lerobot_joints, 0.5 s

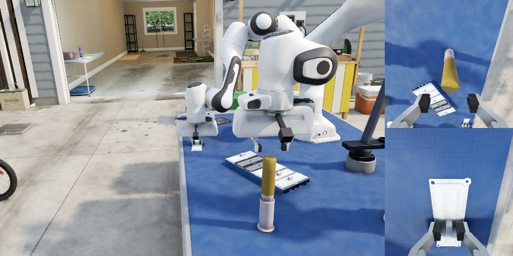R joints -22 38 23 120 -32 27 -58, 621 -322 778, -1 1 -100, 99 -12 -1, 22. L joints -13 -18 18 150 7 47 89, 470 328 1012, 0 0 -100, 100 0 0, 56. Camera 710 1048 1322, -5 -94 -33, -100 6 -3
{"right_j1.pos": -22.2, "right_j2.pos": 38.5, "right_j3.pos": 23.5, "right_j4.pos": 120.4, "right_j5.pos": -31.9, "right_j6.pos": 27.4, "right_j7.pos": -57.7, "right_grip.pos": 27, "left_j1.pos": -12.8, "left_j2.pos": -18.1, "left_j3.pos": 17.6, "left_j4.pos": 150.1, "left_j5.pos": 7.3, "left_j6.pos": 47.3, "left_j7.pos": 88.6, "left_grip.pos": 70}

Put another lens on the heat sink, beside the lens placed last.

{"right_j1.pos": -22.2, "right_j2.pos": 38.4, "right_j3.pos": 23.4, "right_j4.pos": 120.5, "right_j5.pos": -32.0, "right_j6.pos": 27.3, "right_j7.pos": -57.6, "right_grip.pos": 7, "left_j1.pos": -12.8, "left_j2.pos": -18.1, "left_j3.pos": 17.5, "left_j4.pos": 150.1, "left_j5.pos": 7.4, "left_j6.pos": 47.4, "left_j7.pos": 88.6, "left_grip.pos": 70}
